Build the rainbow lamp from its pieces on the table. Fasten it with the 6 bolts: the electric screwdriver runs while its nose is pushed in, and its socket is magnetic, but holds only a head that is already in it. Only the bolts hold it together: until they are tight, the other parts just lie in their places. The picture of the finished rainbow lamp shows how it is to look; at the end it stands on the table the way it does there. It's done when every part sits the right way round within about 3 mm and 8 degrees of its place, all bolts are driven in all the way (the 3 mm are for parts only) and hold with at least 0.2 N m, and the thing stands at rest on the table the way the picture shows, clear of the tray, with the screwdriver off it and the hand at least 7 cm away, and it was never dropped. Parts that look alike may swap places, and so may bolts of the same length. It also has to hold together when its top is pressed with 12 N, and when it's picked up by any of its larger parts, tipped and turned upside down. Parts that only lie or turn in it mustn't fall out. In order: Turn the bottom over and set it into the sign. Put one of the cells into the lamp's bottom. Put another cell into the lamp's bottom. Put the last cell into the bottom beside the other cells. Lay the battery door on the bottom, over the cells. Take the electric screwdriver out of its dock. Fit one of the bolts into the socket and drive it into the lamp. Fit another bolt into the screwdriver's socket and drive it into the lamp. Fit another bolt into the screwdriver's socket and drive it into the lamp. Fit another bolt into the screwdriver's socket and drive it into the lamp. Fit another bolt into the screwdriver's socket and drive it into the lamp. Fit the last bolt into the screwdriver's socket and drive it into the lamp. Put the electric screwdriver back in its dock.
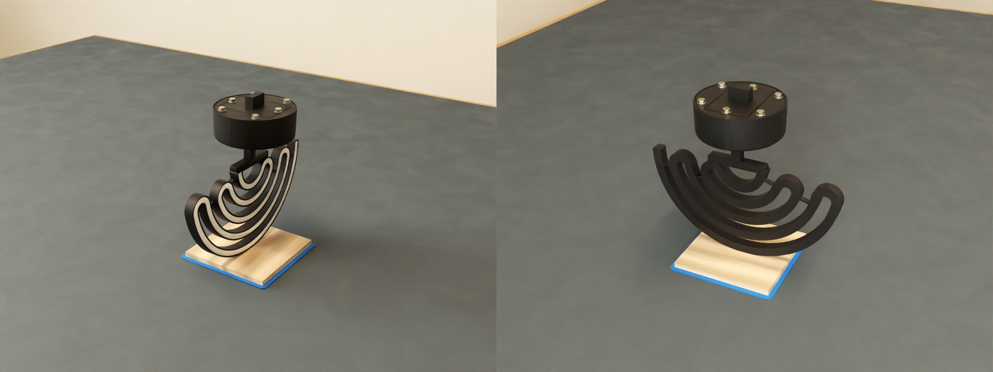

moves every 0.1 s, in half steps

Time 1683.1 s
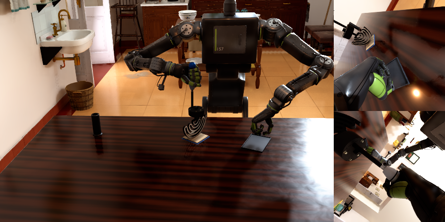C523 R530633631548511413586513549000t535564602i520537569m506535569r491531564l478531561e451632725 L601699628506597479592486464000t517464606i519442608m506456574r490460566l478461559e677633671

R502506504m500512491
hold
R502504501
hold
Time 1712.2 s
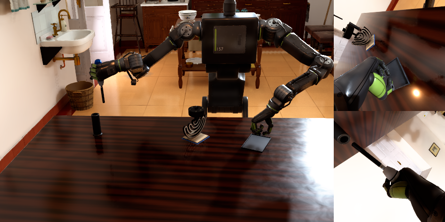C523 R403628663416504554448522418000t535564603i520537568m505535569r491532564l478531561e458644726 L601699628507597479592486464000t517464606i519442608m506456574r490460566l478461559e677632671

R458536536488546504500
R469538530491538503500
R480534522493530503500
R490526515496520499500r498510491
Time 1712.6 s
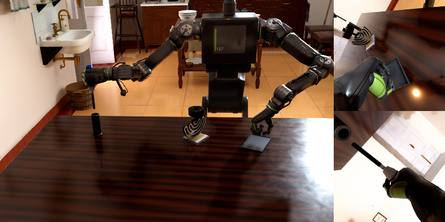C523 R396636671436506577424514436000t535564603i520537568m505535569r491532564l478531561e460645720 L601699628507597479592486464000t517464606i519442608m506456574r490460566l478461559e677632671

R497518508496510499500i501507488
R502508504
R503502502
hold
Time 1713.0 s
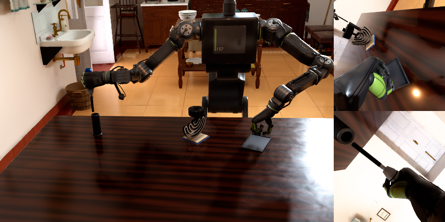C523 R395639672440507579422513439000t535563603i520537568m505535569r491531564l478531561e461646719 L601699628507597479592486464000t517464606i519442608m506456574r490460566l478461559e677632671

hold
R502496501498500499500
Rr499510491
hold
R503494502498500499500
hold
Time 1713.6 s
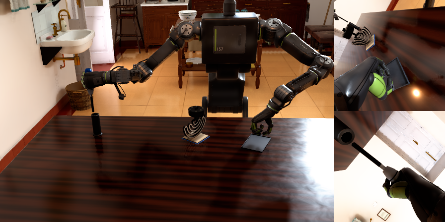C523 R395639672440508579422513439000t535563603i520537568m505535569r491531564l478531561e461646719 L601699628507597479592486464000t517464606i519442608m506456574r490460566l478461559e677632671

hold
hold
hold
hold
hold
hold
hold
hold
hold
hold
Rl501509487
hold
hold
hold
hold
hold
hold
Ri500507488
hold
hold
hold
Rl500508487
hold
Rm500511490
hold
hold
Ri501507488
hold
hold
hold
hold
hold
hold
Rm500511491
hold
hold
hold
Rr500510491
hold
Rl501509487
Rr499510491
hold
hold
hold
hold
hold
Rr498510491
Ri500507488
hold
hold
hold
Rl500508487
hold
hold
hold
Rm499512491
Rr499510491
Ri501507488
hold
hold
hold
hold
hold
hold
Rm500511491
hold
Rl501509487
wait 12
Rm500511490
Rl500508487
hold
hold
hold
hold
hold
hold
hold
hold
hold
Ri500507488
hold
hold
hold
Rm500512491
Rl501509487
hold
hold
hold
hold
hold
Ri501507488
R503496502m500511491
R509502501
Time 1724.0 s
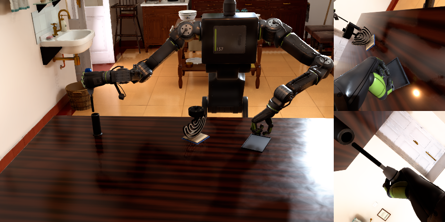C523 R395639672440508579422513439000t535563603i520537568m506535569r491532564l478531561e461646719 L601699628507597479592486464000t517464606i519442608m506456574r490460566l478461559e677632671

R513510499496500499500
R513522499
R510536500
R506550502
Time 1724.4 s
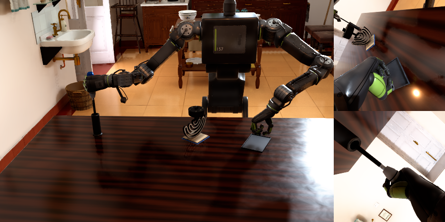C523 R397645671440509579422512439000t535563603i520537568m506535569r491532564l478531561e463649719 L601699628507597479592486464000t517464606i519442608m506456574r490460566l478461559e677632671

R502558501
R502566501
R502564501r500510491l500508487
R503552502
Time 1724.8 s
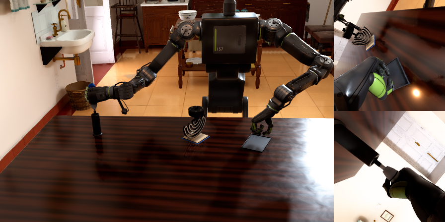C523 R397660671440509579422512439000t535563603i520537568m506535569r491532564l478531561e467653719 L601699628507597479592486464000t517464606i519442608m506456574r490460566l478461559e677632671

R503540502
R503526502r499510491
R503516502
R503506502
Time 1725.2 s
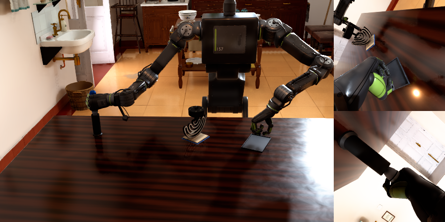C523 R397667671440509579422512439000t535563603i520537568m506535569r491532564l478531561e469655719 L601699628507597479592486464000t517464606i519442608m506456574r490460566l478461559e677632671

R502502501
hold
hold
R503496502m499511490r498510491
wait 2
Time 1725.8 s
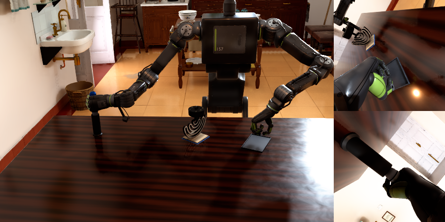C523 R397668671440509579422512439000t535563603i520537568m505535569r491531564l478531561e469655719 L601699628507597479592486464000t517464606i519442608m506456574r490460566l478461559e677632671

hold
Rt499500501i500501501m500504497r500504497l500505495
Rt499489510i500497519m500503507r500502501l500504496
Rt495465522i501517548m500516536r499505524l501500507
Rt487440521i503553555m499545552r496534552l498514534
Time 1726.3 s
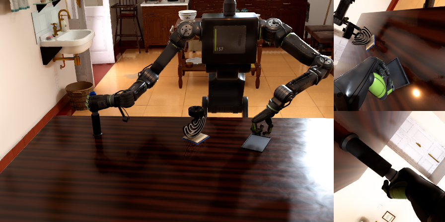C523 R397668671440509579422512439000t535551613i520535588m505537580r491531570l478531565e469655719 L601699628507597479592486464000t517464606i519442608m506456574r490460566l478461559e677632671

Rt482441511i502565538m499566546r494565553l494548545
Rt487459501i500549510m499556522r498564533l493567532
Rt491479496i499522497l496556508
Rt496490497i499510497m500511499r502515498l499531493
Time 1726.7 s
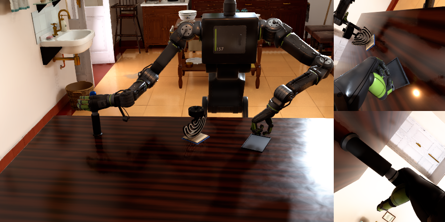C523 R397668671440510579422512439092t518493625i521599626m504602626r487597624l471592608e469655719 L601699628507597479592486464000t517464606i519442608m506456574r490460566l478461559e677632671

Rr500510498l501512494
Rt499497499m500503500
R503498500
R514498488
